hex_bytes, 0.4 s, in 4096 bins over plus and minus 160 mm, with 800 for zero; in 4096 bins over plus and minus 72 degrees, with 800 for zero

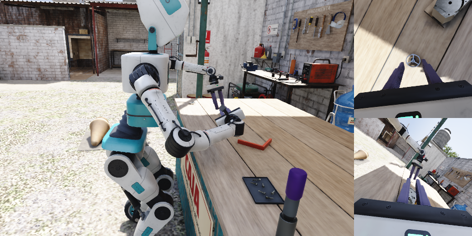R 255 329 1164, -1 0 100, 87 -50 1, 17. L 318 423 1578, 29 93 -23, -75 7 -66, 57. Base. Camera 479, 1 31 95, 100 -3 0

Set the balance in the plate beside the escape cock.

800800800800800800DD67B47E384D78A8E168FDE4800800800
